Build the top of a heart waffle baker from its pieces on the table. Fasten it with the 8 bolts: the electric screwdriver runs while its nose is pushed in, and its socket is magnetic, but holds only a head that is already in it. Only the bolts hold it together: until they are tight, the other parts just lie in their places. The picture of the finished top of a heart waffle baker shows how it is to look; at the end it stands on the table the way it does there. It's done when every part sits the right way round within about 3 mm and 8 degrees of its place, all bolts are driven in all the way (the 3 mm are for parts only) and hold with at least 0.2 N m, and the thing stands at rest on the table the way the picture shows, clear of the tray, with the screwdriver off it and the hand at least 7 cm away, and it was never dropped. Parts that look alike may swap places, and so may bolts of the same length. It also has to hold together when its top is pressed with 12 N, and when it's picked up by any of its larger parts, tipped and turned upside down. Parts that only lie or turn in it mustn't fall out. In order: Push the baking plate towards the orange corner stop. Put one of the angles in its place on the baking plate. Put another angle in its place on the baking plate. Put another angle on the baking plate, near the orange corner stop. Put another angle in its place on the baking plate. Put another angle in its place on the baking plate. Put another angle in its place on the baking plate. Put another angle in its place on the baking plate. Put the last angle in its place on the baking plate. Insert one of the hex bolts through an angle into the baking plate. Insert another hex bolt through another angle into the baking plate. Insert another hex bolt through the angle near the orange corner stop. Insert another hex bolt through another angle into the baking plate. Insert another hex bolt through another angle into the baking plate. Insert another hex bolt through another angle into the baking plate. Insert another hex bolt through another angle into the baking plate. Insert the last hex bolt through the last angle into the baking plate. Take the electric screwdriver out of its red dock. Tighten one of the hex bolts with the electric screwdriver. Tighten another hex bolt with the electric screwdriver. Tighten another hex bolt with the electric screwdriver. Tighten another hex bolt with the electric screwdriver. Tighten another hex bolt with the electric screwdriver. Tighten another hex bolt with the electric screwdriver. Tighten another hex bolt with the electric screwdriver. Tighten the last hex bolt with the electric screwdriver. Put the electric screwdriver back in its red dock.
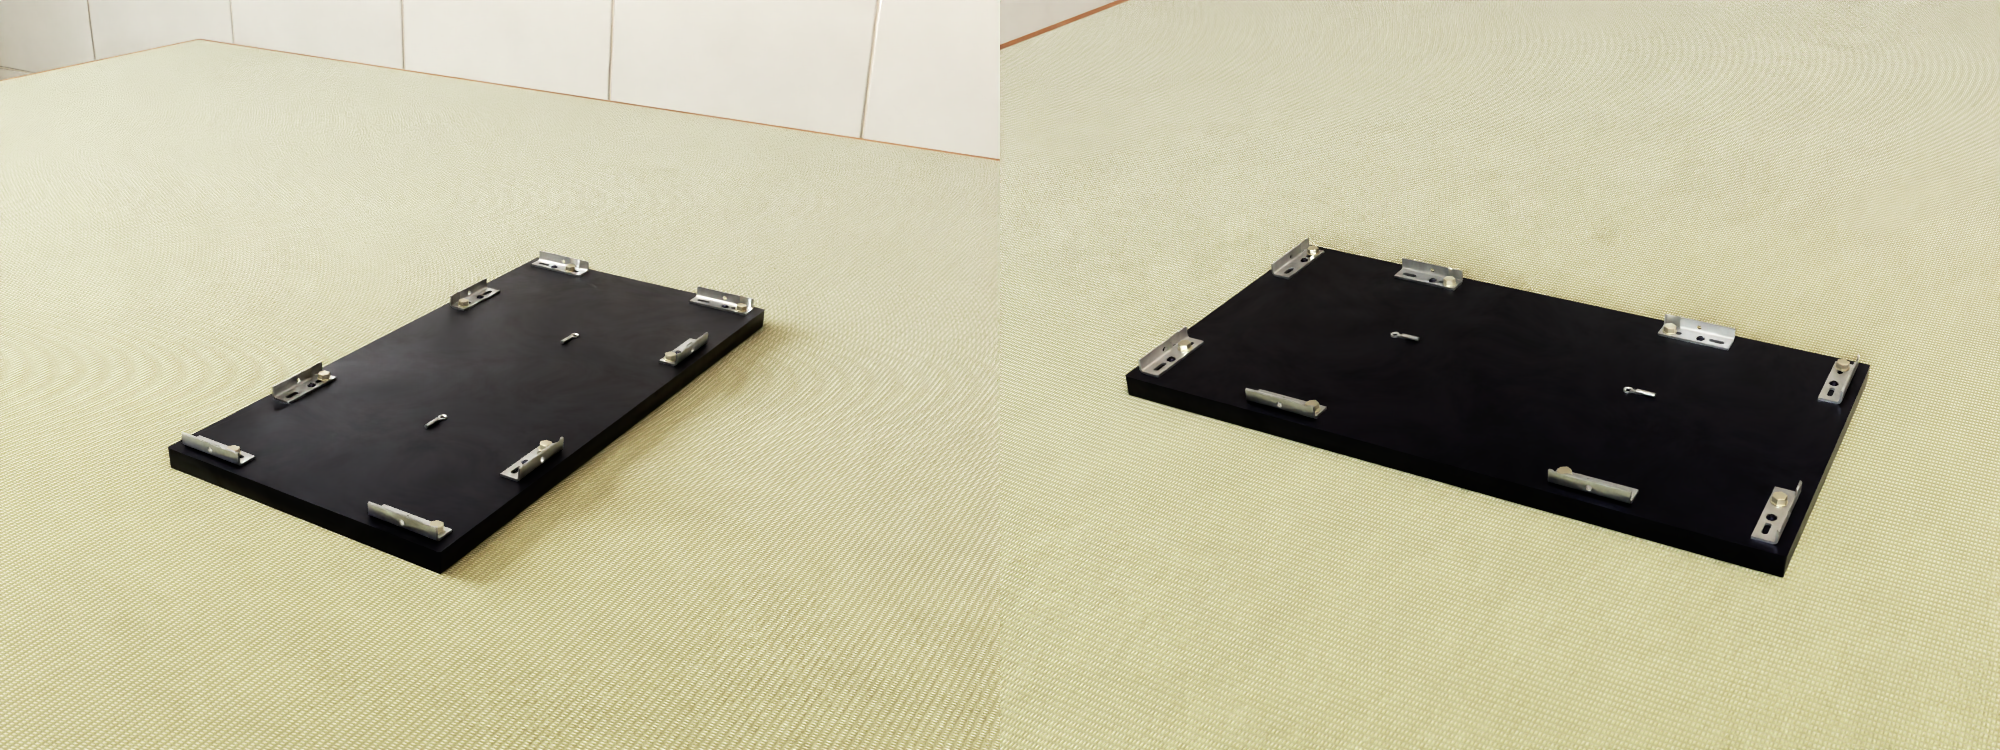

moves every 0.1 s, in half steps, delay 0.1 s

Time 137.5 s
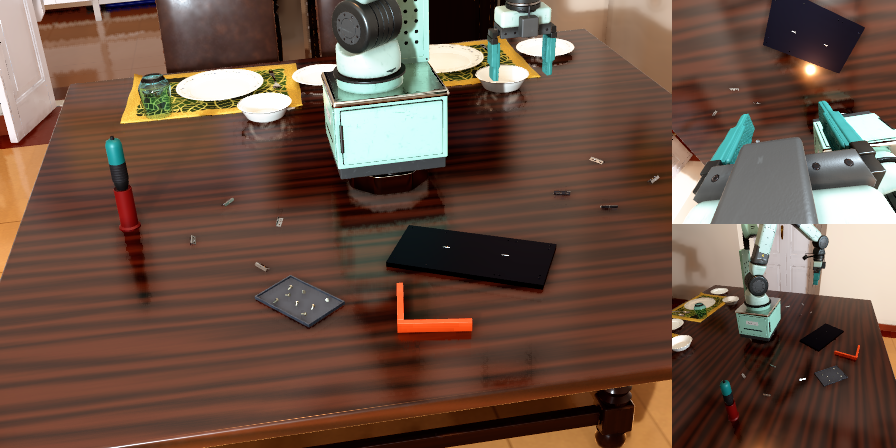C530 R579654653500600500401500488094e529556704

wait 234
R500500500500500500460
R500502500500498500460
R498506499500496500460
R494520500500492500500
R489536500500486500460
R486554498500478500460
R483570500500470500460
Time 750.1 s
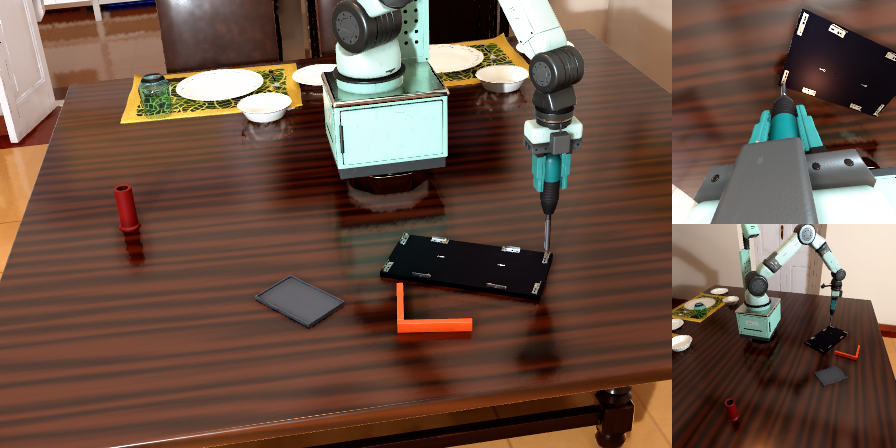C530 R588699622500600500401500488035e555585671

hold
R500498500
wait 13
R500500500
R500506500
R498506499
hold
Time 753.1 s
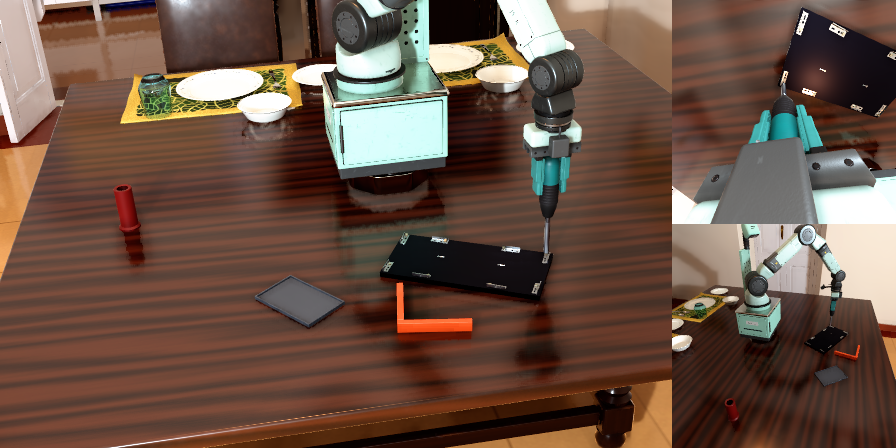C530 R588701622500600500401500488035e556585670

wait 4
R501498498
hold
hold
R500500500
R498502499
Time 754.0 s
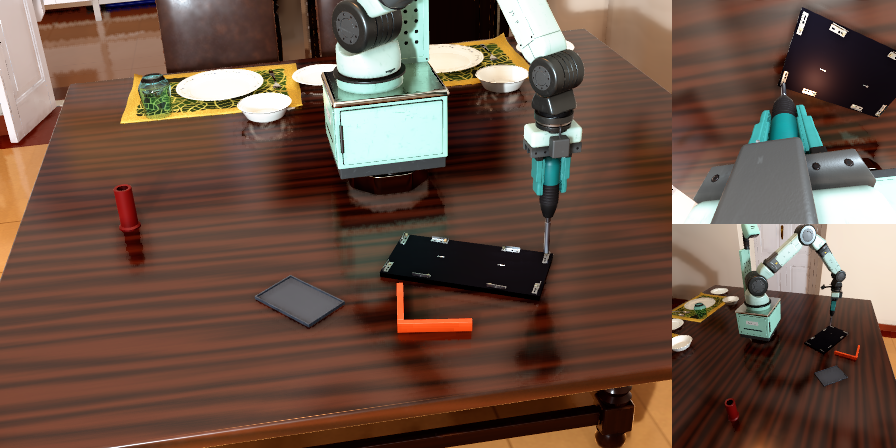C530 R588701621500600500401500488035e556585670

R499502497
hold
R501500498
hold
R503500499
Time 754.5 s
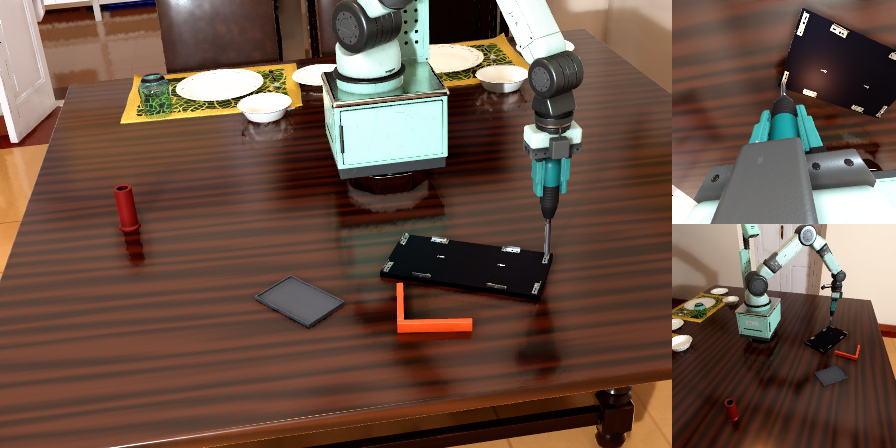C530 R588701621500600500401500488035e556586670

R502500501
R501500503
hold
R499500502
hold
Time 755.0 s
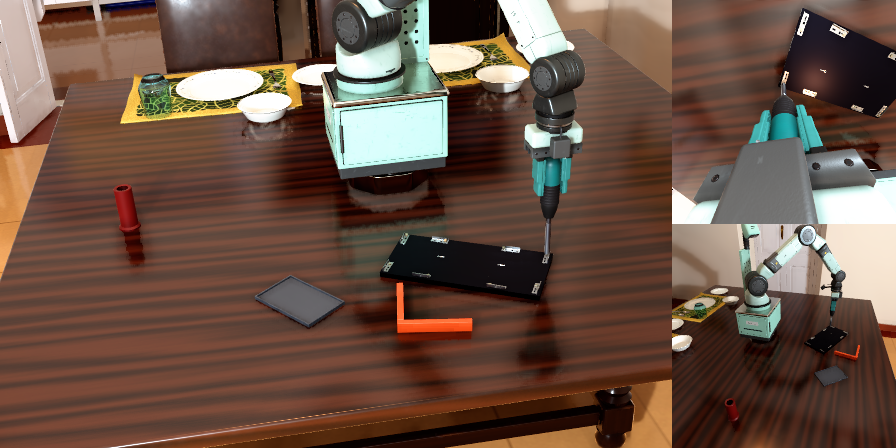C530 R589701621500600500401500488035e556586670

R497500501
hold
R498500499
hold
R501500498
hold
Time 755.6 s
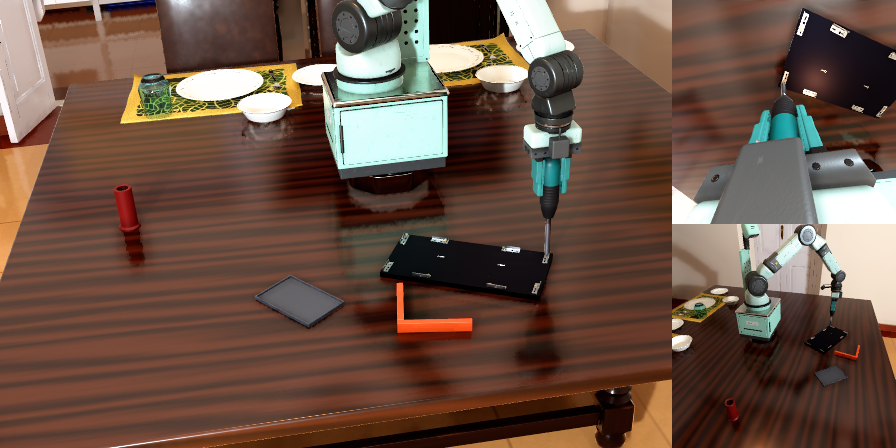C530 R588701621501600500401501488035e556586670

R500500500
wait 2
R500502500
R500504500
R500506500
hold
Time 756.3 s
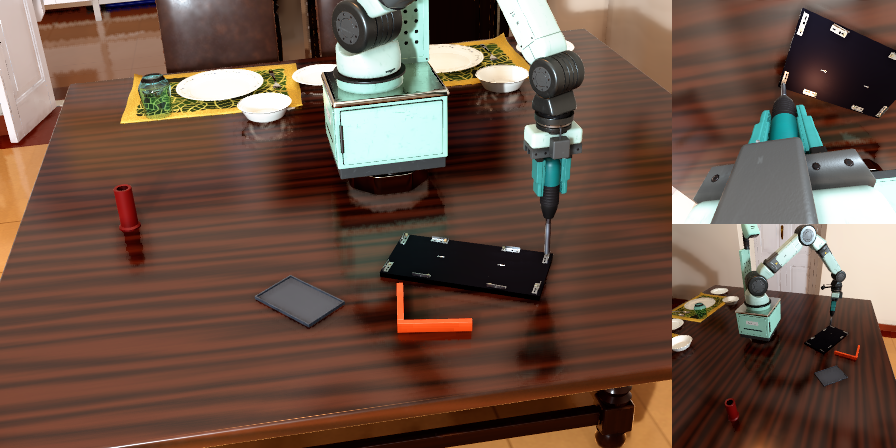C530 R588701621500600500401500488035e556586670

R500506500
hold
hold
R500506500
hold
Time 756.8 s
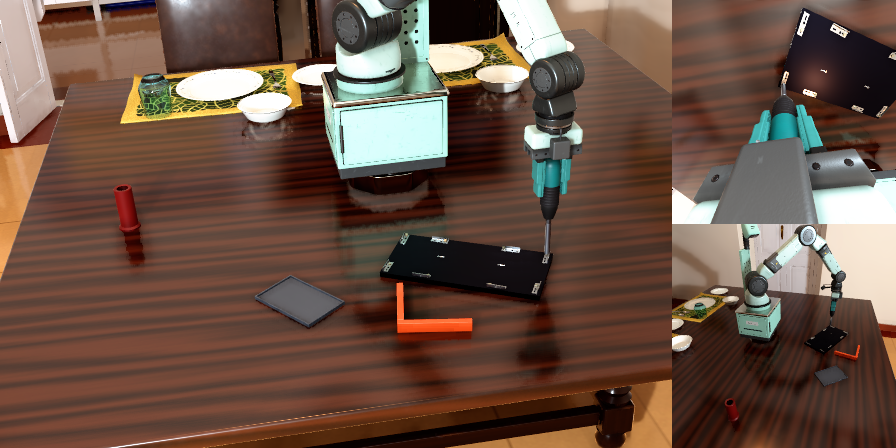C530 R589701621500600500401500488035e556586670

R498506499
hold
R500508500
hold
hold
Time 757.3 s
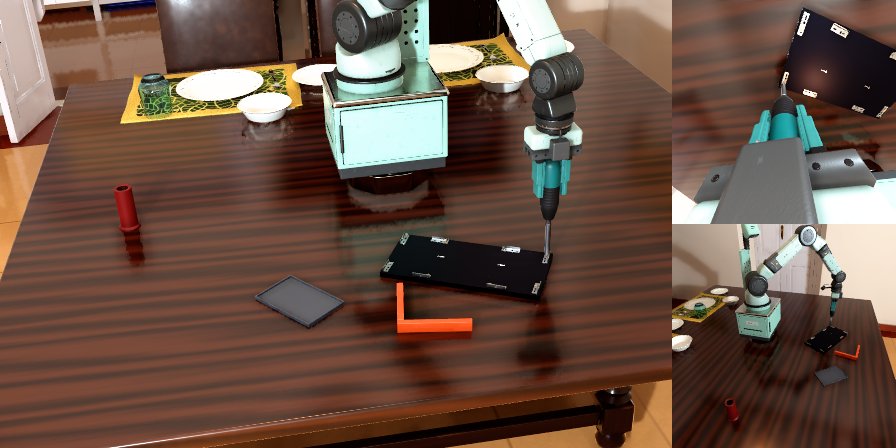C530 R589702621500600500401500488035e556586670

hold
hold
hold
hold
R497508501
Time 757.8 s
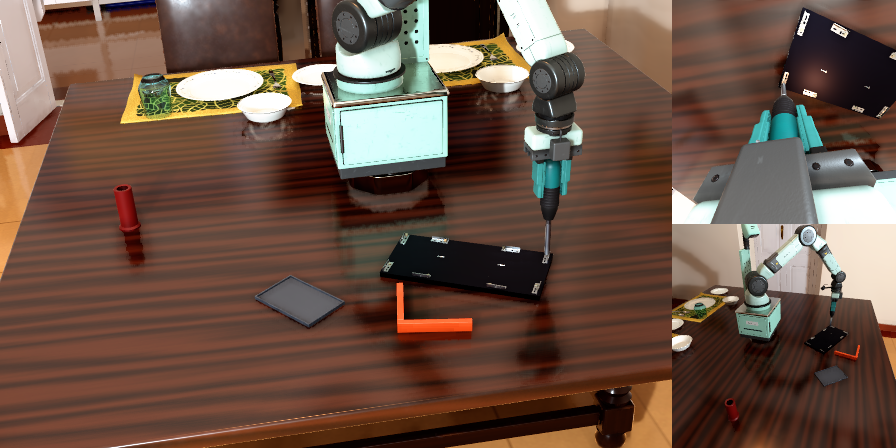C530 R589702621500600500401500488035e556586670

hold
hold
R500506500
hold
hold
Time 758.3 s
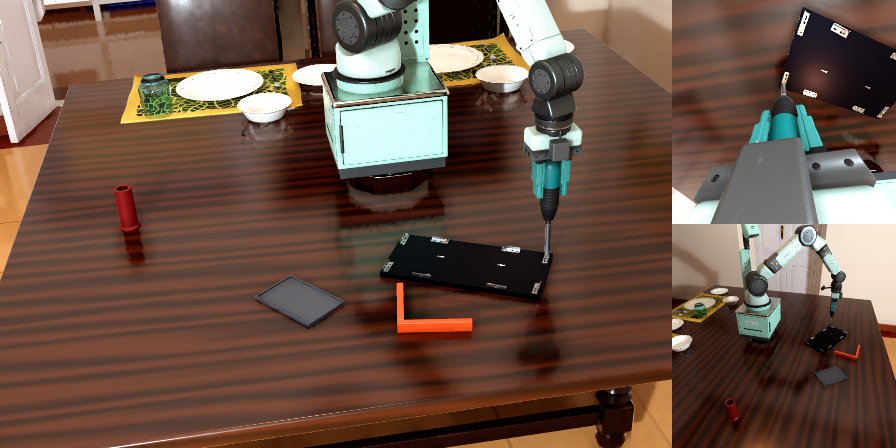C530 R588702621500600500401500488035e556586670

R500508500
hold
hold
hold
hold
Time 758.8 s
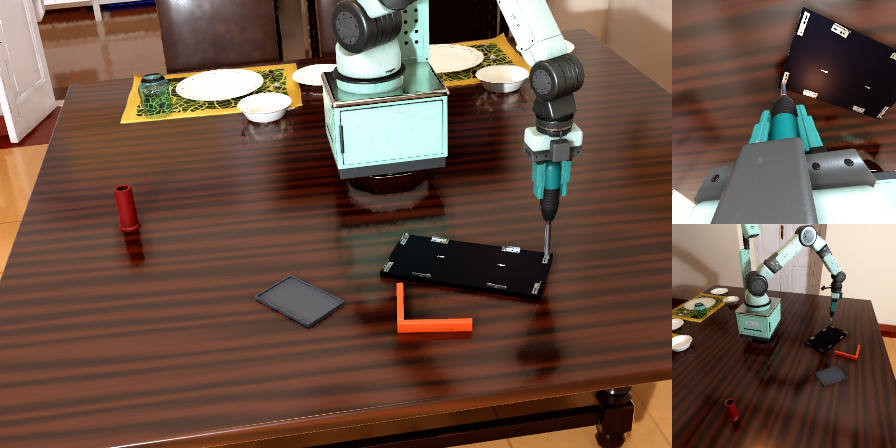C530 R589702621500600500401500488035e556587670

hold
R497508501
hold
hold
R500506500
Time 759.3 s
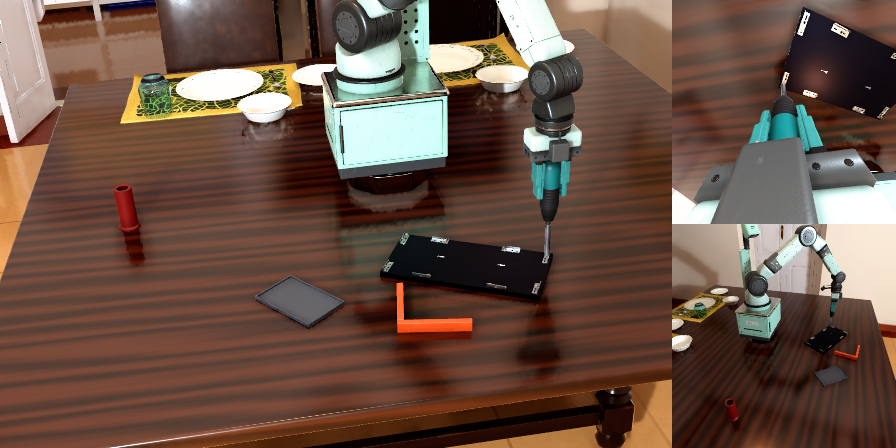C530 R588702621501600500401501488035e556586669

hold
R500508500
hold
hold
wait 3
R499504502e492502493
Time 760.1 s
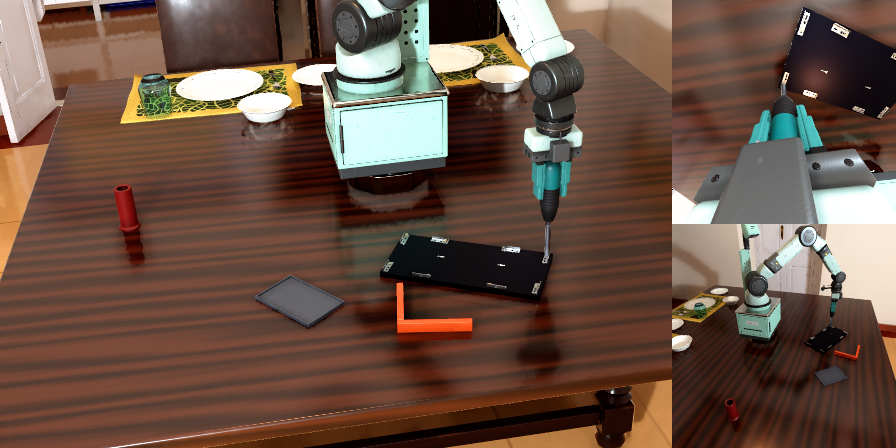C530 R589703621500600500401500488035e556587669

R497488501
R498470499
R498472499
hold
hold
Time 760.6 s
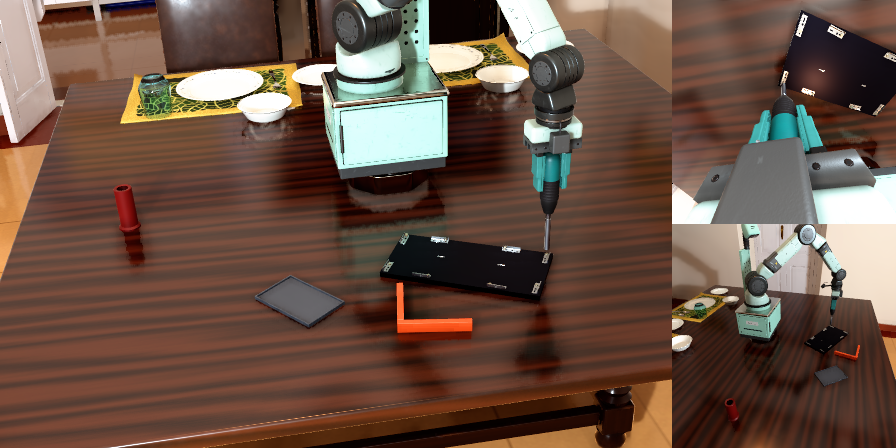C530 R588698621500600500401500488035e554584670

hold
hold
hold
hold
hold
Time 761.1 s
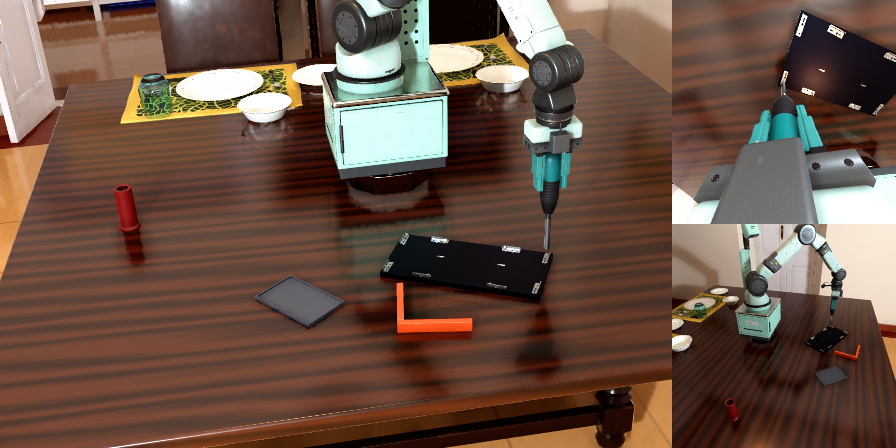C530 R588698621500600500401500488035e554584670

hold
hold
hold
R500496500
R498490499500498500500
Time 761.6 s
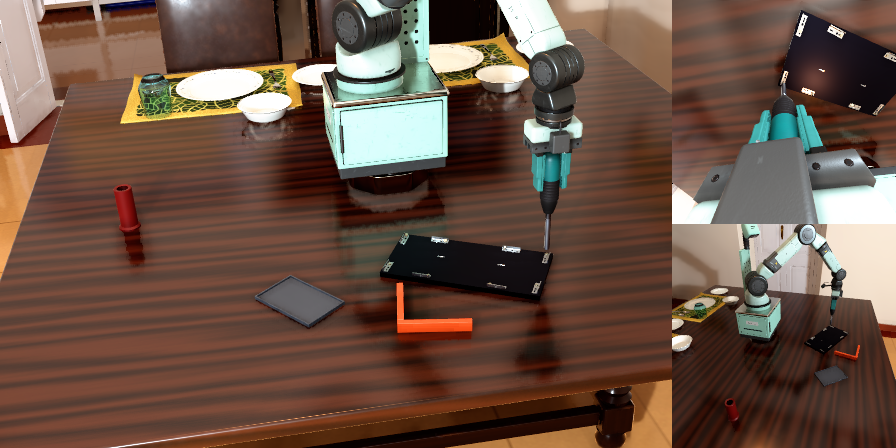C530 R588698621500600500401500488035e554584670

R493484501500496500500
R477484508500490500500
R462488513500484500500
R448494516500478500500
R439496518500474500500
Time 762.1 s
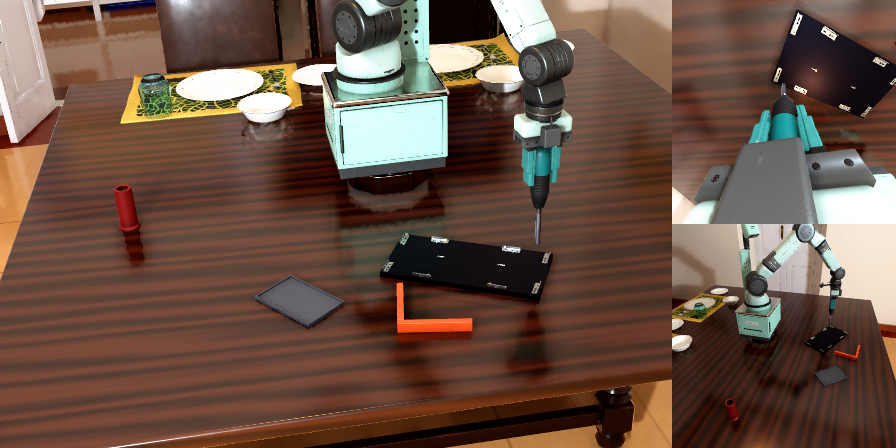C530 R581696623500600500403500476035e548579671

R443498518500474500500
R451498515500478500500
R468498511502486501500
R483500506502492501500
R492504503
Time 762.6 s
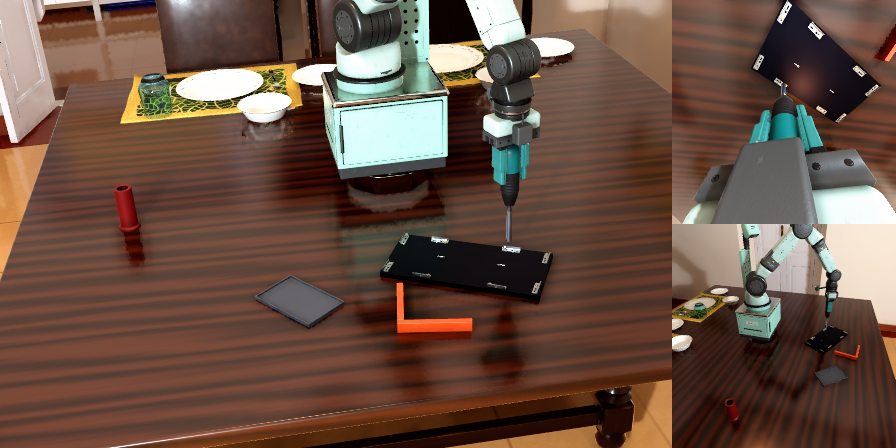C530 R570696627500600500408500460035e541575672

R496504500
R500502500
R500500500
hold
hold
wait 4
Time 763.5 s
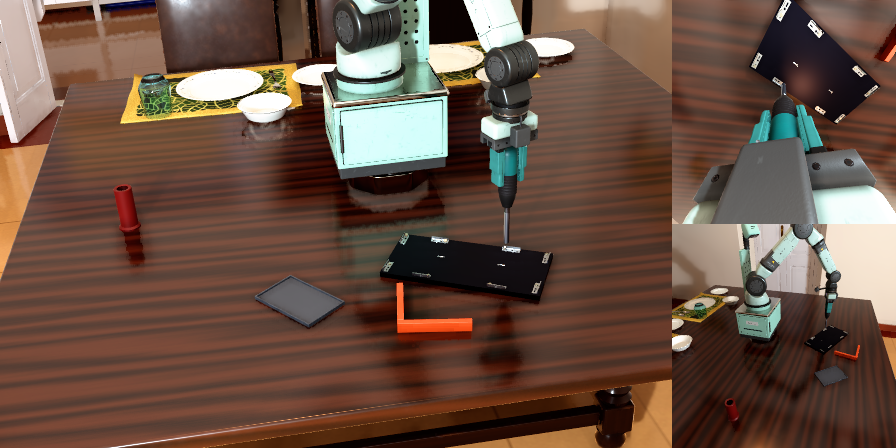C530 R569697627500600500408500460035e541576671

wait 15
R499498502
R500502506
R499504508
R497508507
R498508506
R499508502
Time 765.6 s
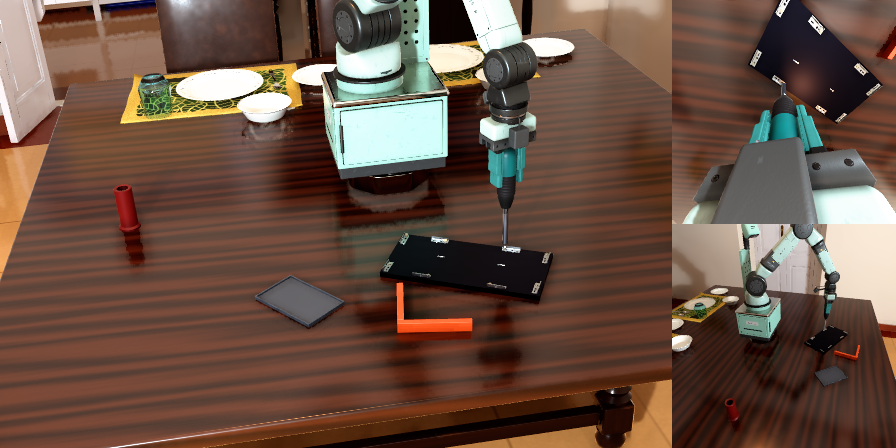C530 R569699629500600500408500460035e542576671

R502506501
hold
R502502501
hold
R500502500
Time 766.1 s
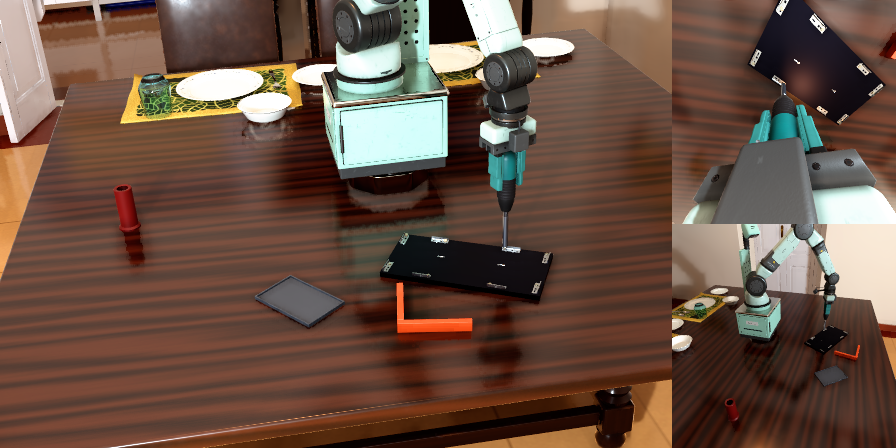C530 R569700629500600500408500460035e542577670

hold
R498500499
hold
R498498499
R496498499
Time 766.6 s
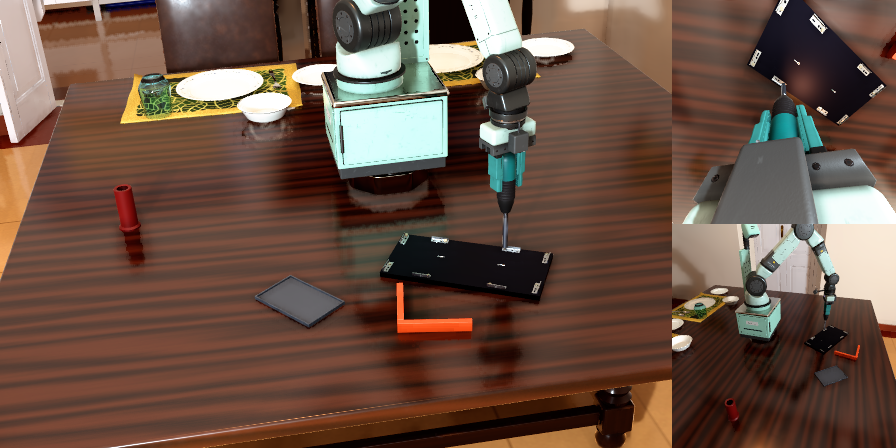C530 R569700629500600500408500460035e542577670

hold
R496498499
R497500497
R497500497
R498498499
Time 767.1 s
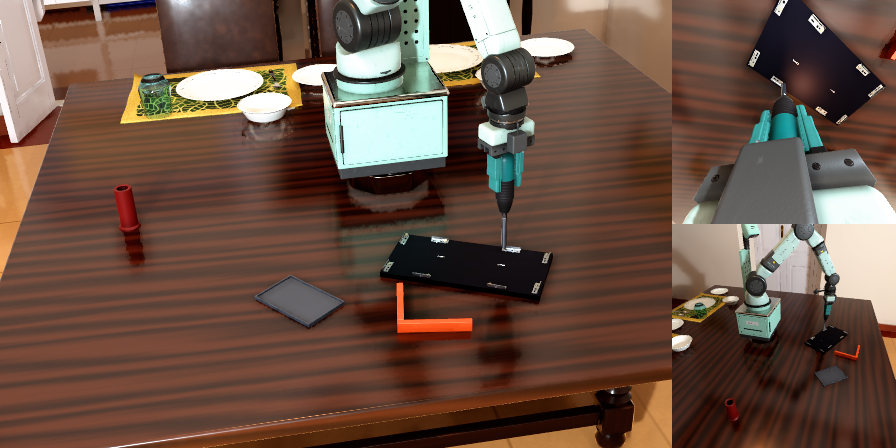C530 R568700628501600501408501460035e541577670

R498498499
R500494500
R502492501
R503488497
R506488496
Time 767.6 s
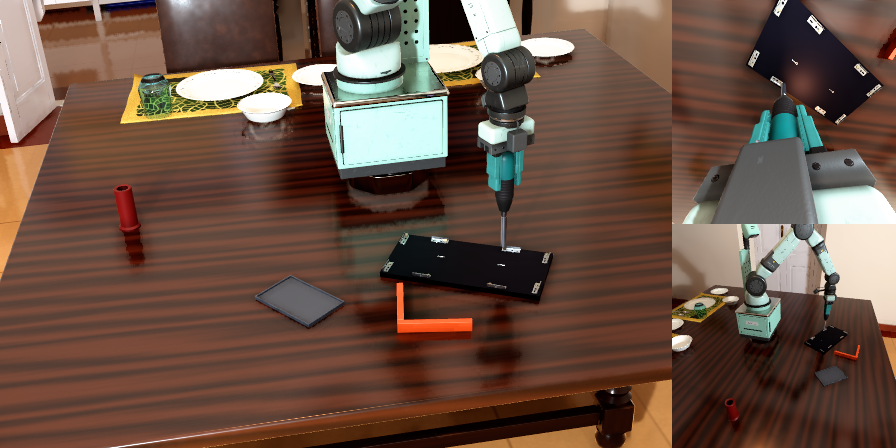C530 R568699628500600500408500460035e541576671

R507486494
R507488494
R504490495
hold
hold
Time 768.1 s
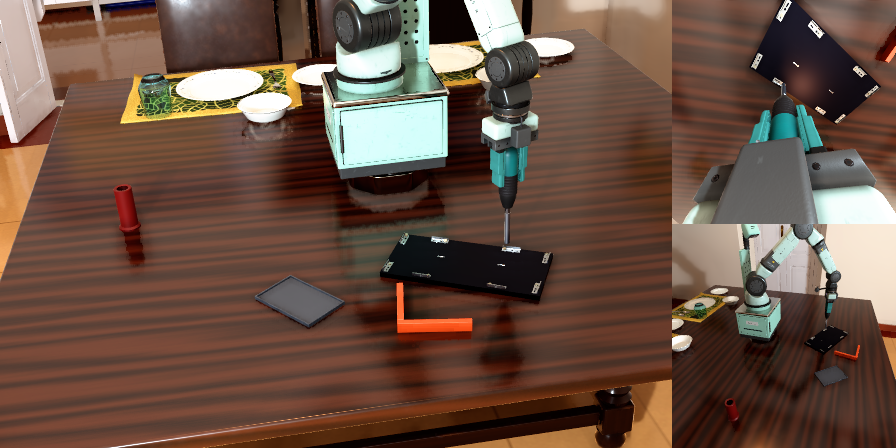C530 R570697627500600500408500460035e541576671

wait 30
R500498500498504499500
R499498502498512499500
R499498504500524500500
R499498504500534500500
R499500504500538500500
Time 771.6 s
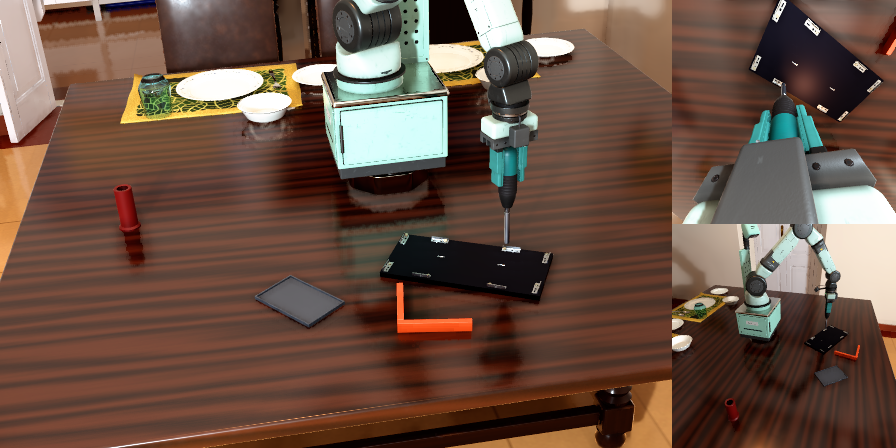C530 R569697627500600500404500472035e543575672

R499504504500536500500
R499510502500528500500
R500510500500516500500
R498508499500506500500
R500504500
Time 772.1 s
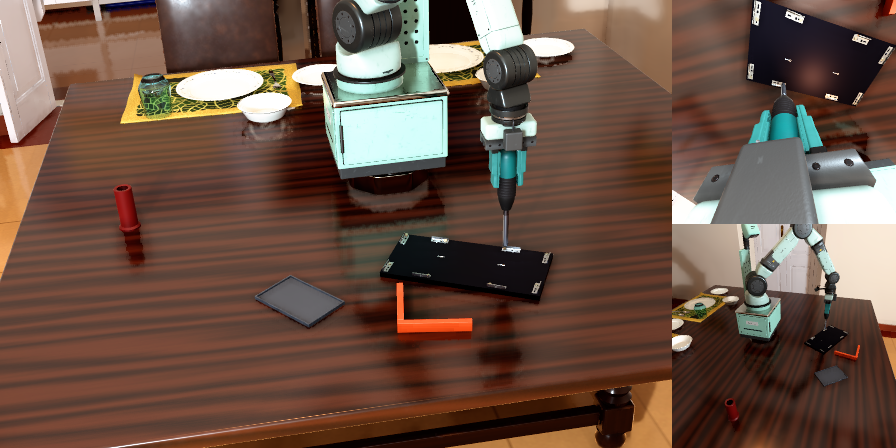C530 R569699628500600500400500496035e545577672

hold
hold
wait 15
R497498501
hold
hold
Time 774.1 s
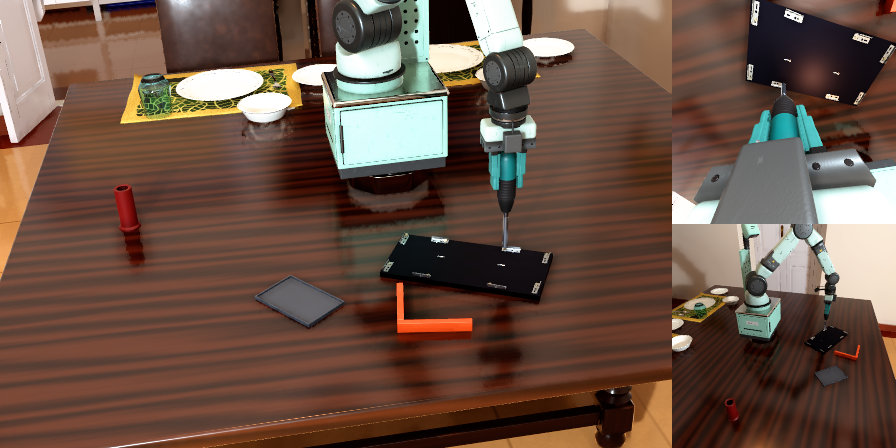C530 R569700628500600500400500496035e545577672

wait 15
R500500500
R501504503
R501506503
hold
hold
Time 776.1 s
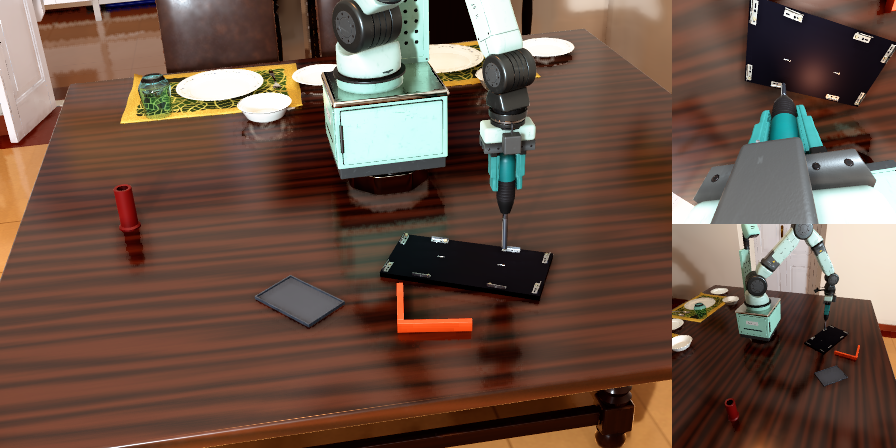C530 R569701628500600499400500496035e545577672

R500498500
hold
hold
hold
hold
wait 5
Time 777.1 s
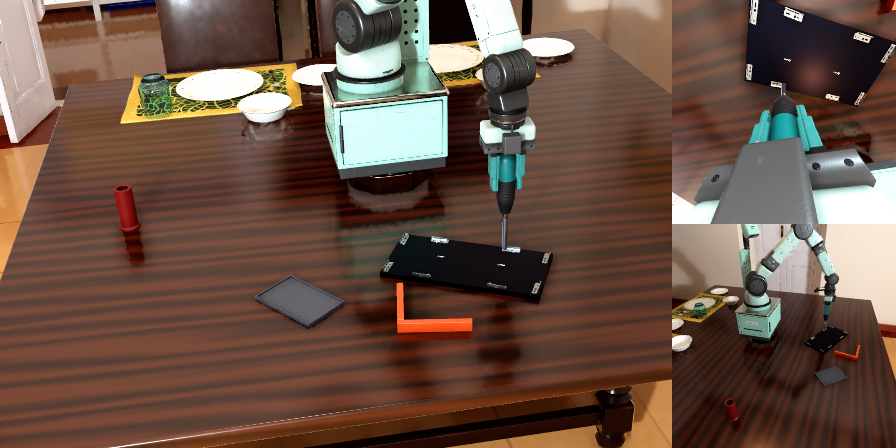C530 R569701628500600500400500496035e545577672

hold
hold
hold
hold
R501498503
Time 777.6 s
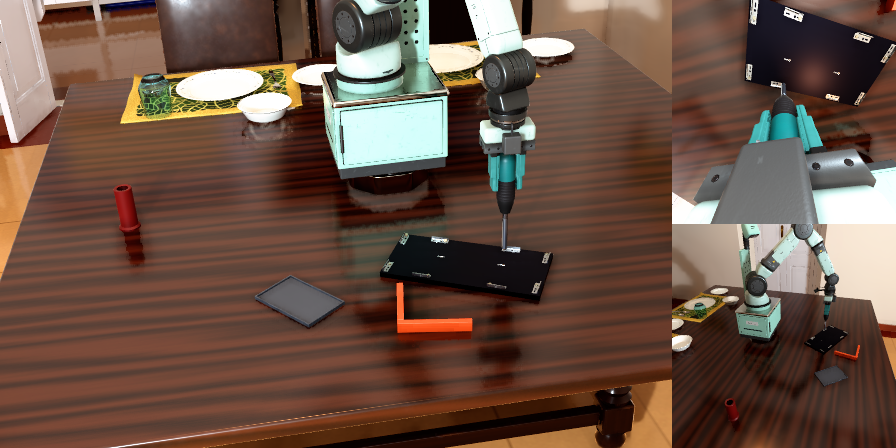C530 R569701628500600500400500496035e545577672

hold
hold
R499500502
hold
hold
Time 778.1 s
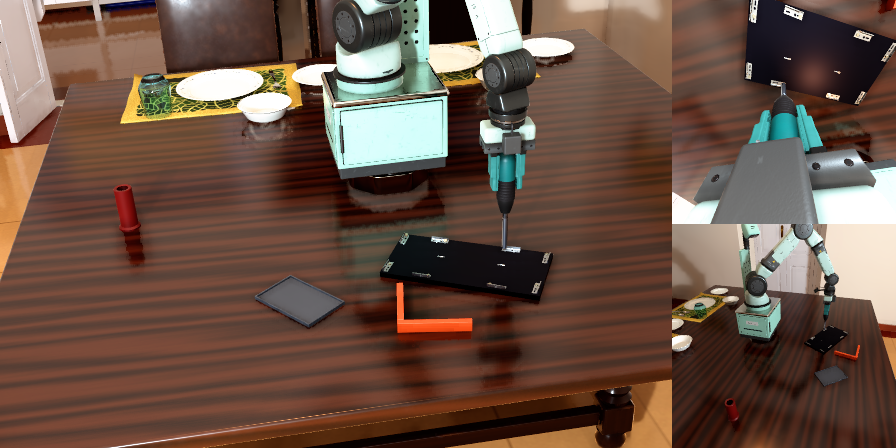C530 R569701629500600500400500496035e545577672

hold
hold
hold
hold
hold
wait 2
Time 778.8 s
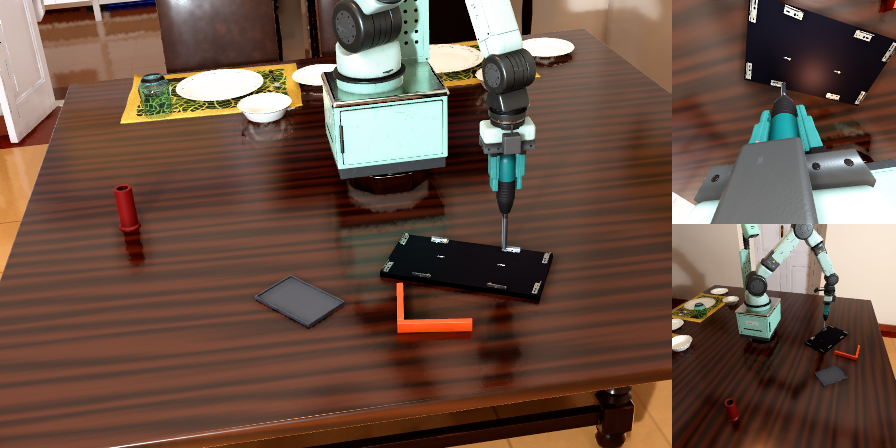C530 R569701629500600500400500496035e545577672

hold
hold
hold
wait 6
R498500499
R499500497
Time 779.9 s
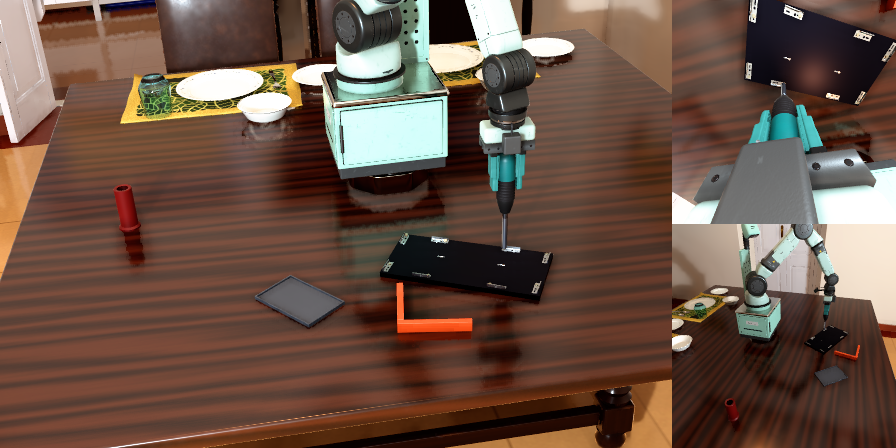C530 R569701629500600500400500496035e545577672

hold
R501500498
R502500501
hold
R501500503
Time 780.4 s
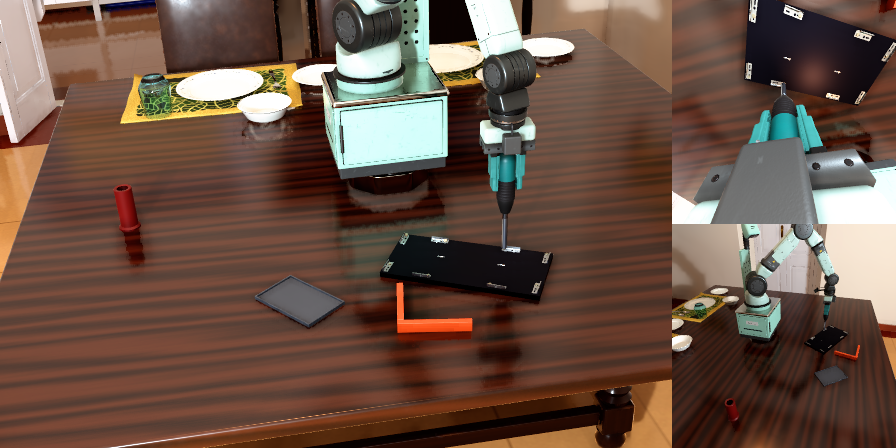C530 R569701629500600500400500496035e545577672

R499500504
hold
R497500501
R496500499
hold
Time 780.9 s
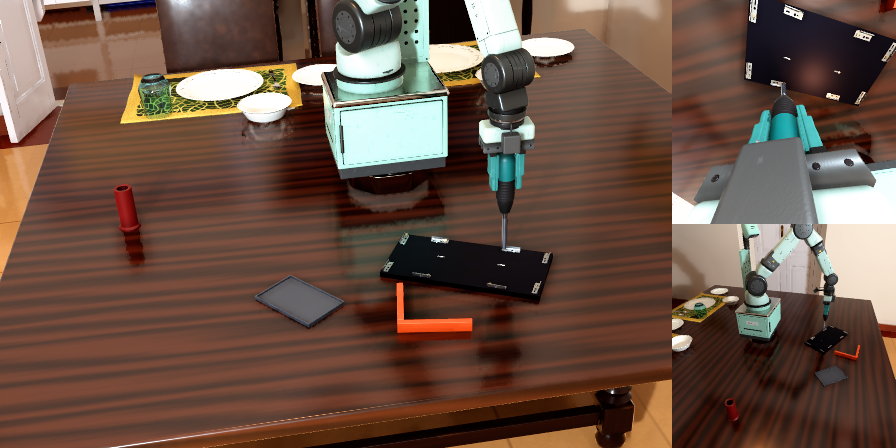C530 R569701629501600499400501496035e545577672

R499500497
hold
hold
R500500500
hold
hold
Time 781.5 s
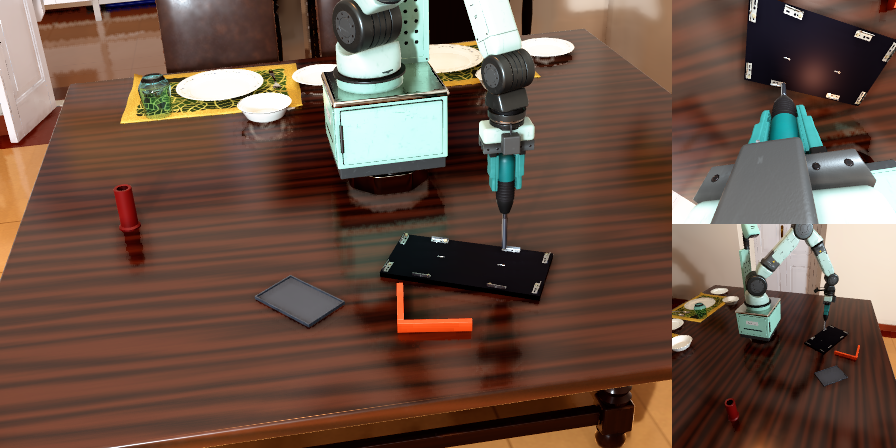C530 R569701629501600500400501496035e545577672

R499500502
hold
hold
R500502500
R500504500
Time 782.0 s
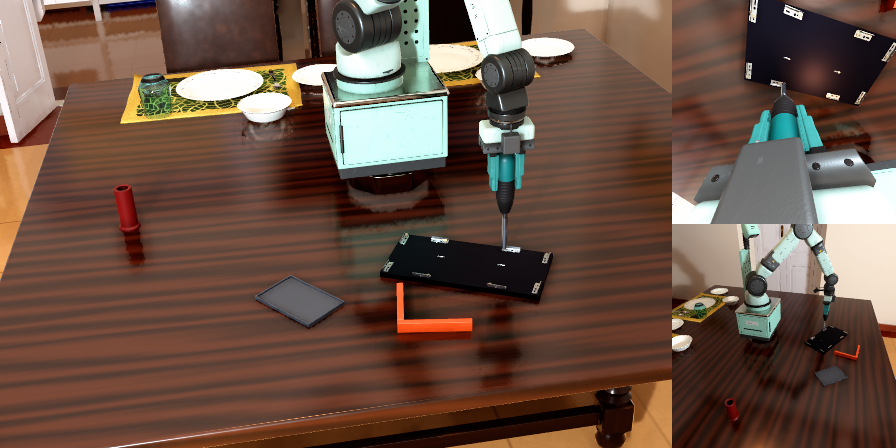C530 R569701629501600499400501496035e545577672

R500506500
hold
hold
R500506500
hold
hold
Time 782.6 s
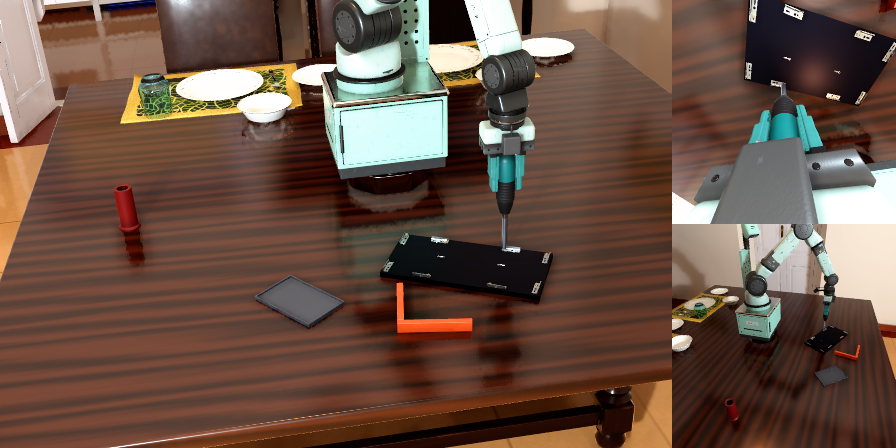C530 R569701629501600500400501496035e545577672

hold
R500506500
hold
hold
R499506502
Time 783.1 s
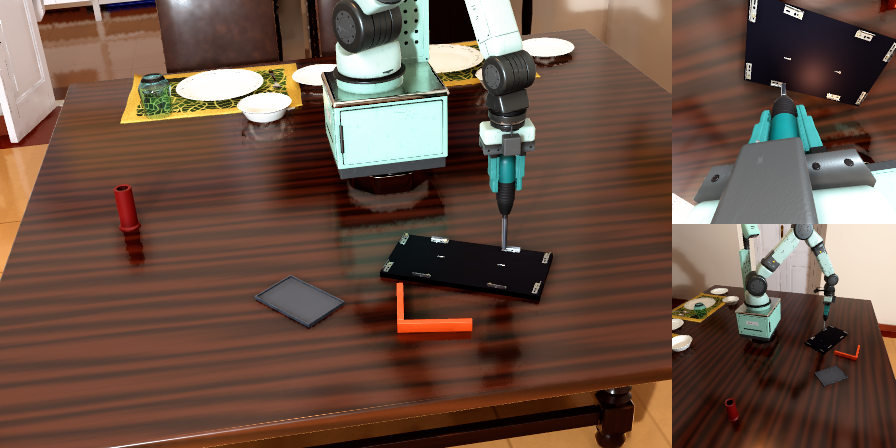C530 R569702629500600500400500496035e545577672

hold
hold
R500506500
hold
hold
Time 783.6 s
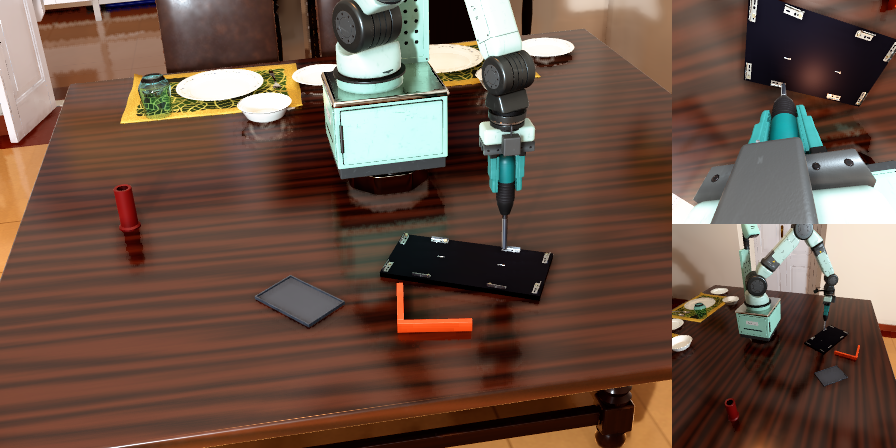C530 R569702629501600500400500496035e546577672

hold
R500508500
hold
hold
hold
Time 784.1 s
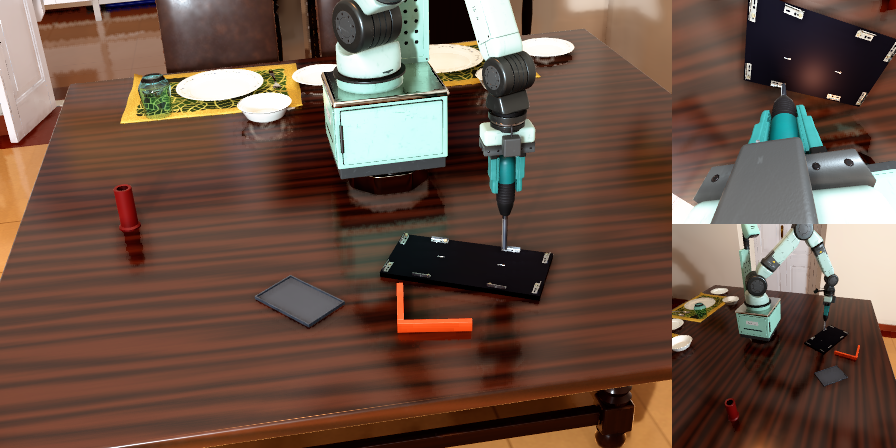C530 R569702629500600500400500496035e546578671

hold
hold
hold
hold
R499506502
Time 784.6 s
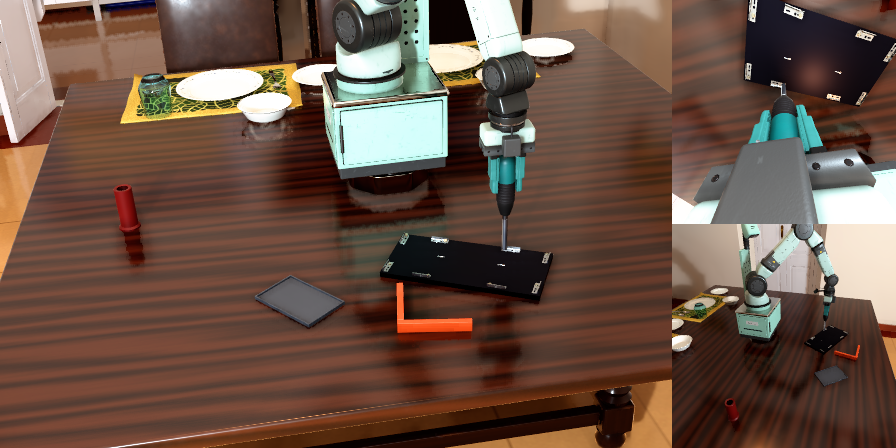C530 R569702629500600500400500496035e546578671

hold
hold
R500508500
hold
hold
